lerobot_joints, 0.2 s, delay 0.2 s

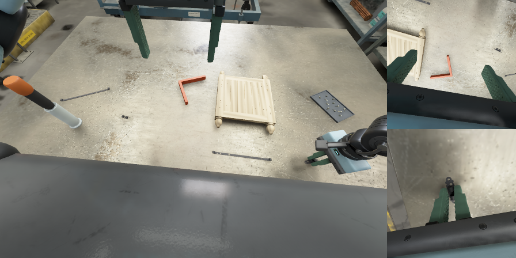R joints 75 85 -66 128 -106 76 -61, 354 -397 775, 0 0 -100, 97 26 0, 11. L joints 129 18 -65 101 -75 115 -92, 428 58 1090, 0 0 -100, 0 100 0, 110. Torso joints 366. Base. Head 5 63. Camera 192 6 1247, 46 4 -89, 10 -100 0
{"right_j1.pos": 75.0, "right_j2.pos": 85.0, "right_j3.pos": -66.0, "right_j4.pos": 127.7, "right_j5.pos": -106.0, "right_j6.pos": 75.7, "right_j7.pos": -61.1, "right_grip.pos": 10, "left_j1.pos": 128.9, "left_j2.pos": 18.3, "left_j3.pos": -64.9, "left_j4.pos": 101.1, "left_j5.pos": -75.1, "left_j6.pos": 115.2, "left_j7.pos": -91.9, "left_grip.pos": 100, "t1.pos": 365.9, "forward.pos": 0.0, "left.pos": 0.0, "turn_left.pos": 0.0, "pan.pos": 5.5, "tilt.pos": 62.6}

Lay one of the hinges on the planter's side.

{"right_j1.pos": 75.3, "right_j2.pos": 85.2, "right_j3.pos": -65.6, "right_j4.pos": 128.0, "right_j5.pos": -105.5, "right_j6.pos": 76.2, "right_j7.pos": -61.1, "right_grip.pos": 7, "left_j1.pos": 128.9, "left_j2.pos": 18.3, "left_j3.pos": -64.9, "left_j4.pos": 101.1, "left_j5.pos": -75.0, "left_j6.pos": 115.2, "left_j7.pos": -91.9, "left_grip.pos": 100, "t1.pos": 365.9, "forward.pos": 0.0, "left.pos": 0.0, "turn_left.pos": 0.0, "pan.pos": 5.5, "tilt.pos": 62.6}
